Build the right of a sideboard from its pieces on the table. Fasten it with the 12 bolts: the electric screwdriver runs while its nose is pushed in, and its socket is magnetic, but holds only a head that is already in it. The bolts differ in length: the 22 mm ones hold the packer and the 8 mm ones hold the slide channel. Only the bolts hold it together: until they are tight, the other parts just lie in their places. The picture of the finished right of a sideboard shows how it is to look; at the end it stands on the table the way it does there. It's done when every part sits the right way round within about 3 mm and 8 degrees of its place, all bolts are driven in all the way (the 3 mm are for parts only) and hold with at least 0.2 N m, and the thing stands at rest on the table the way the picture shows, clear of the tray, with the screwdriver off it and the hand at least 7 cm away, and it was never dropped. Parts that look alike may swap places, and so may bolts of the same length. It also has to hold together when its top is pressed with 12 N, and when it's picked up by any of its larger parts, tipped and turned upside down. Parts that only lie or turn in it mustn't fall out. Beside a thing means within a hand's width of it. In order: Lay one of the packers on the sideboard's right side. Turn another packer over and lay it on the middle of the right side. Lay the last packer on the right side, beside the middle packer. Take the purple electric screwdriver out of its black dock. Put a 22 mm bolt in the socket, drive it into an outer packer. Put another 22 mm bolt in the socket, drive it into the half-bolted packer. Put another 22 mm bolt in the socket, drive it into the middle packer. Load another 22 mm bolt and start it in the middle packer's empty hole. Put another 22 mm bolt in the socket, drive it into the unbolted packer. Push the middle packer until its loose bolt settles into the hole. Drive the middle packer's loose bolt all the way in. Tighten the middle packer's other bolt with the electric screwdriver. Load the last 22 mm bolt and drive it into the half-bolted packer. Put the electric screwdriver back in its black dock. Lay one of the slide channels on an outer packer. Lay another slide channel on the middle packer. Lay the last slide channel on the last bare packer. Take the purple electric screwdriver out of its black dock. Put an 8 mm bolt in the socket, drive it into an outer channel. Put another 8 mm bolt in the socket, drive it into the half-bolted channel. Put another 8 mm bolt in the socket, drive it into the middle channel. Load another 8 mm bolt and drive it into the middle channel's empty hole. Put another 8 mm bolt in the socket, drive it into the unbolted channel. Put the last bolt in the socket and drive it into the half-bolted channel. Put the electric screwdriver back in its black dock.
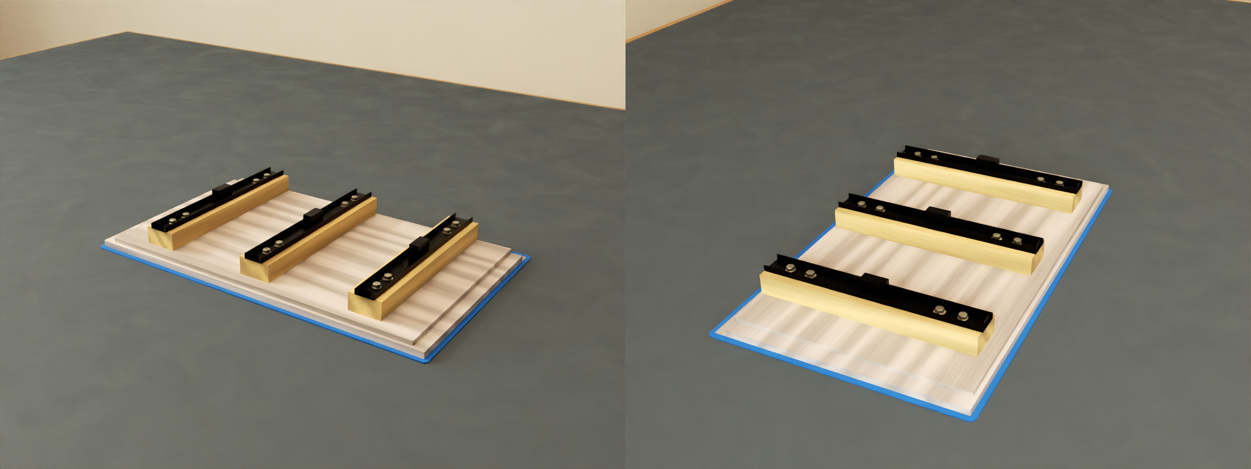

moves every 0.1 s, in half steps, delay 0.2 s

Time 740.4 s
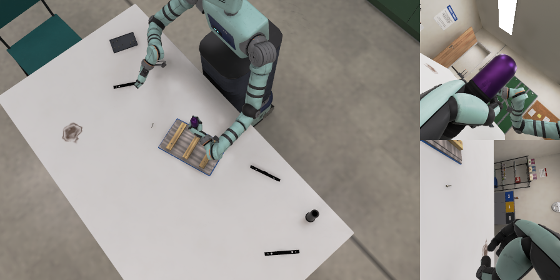C570 R381939491442581505477489403004t515528591i515551592m505537562e404933578 L457930439504484599599516498000t531448587i516472563m505473562e528945452

hold
L501502502m500490485
hold
hold
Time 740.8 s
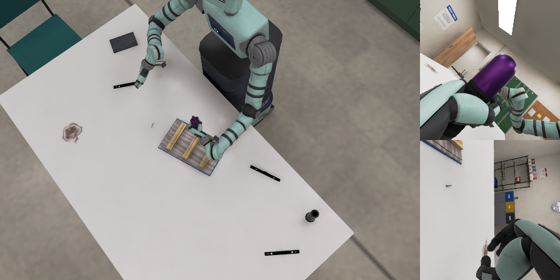C570 R381939490442581505477489403004t515528591i515551592m505537562e404933578 L457930439504484599599516498000t531448587i516472563m505473562e528946452

L501504502
Lm499490485
L501502502
hold
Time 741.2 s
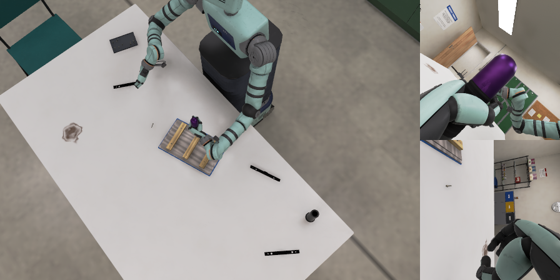C570 R381939490442581505477489403004t515528591i515551592m505537562e404933578 L457930439504484599599516498000t531448587i516472563m505473561e528945452

hold
L501502502
hold
hold
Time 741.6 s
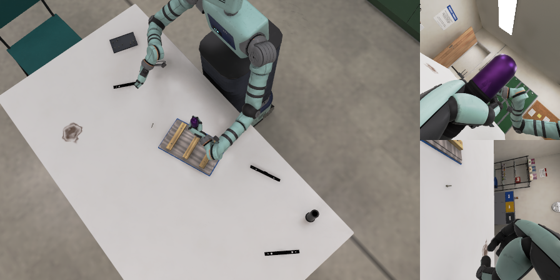C570 R381939490442581505477489403004t515528591i515551592m505537562e404933578 L457930439504484599599516498000t531448587i516472563m504473561e528946452

hold
hold
Le484504512
hold
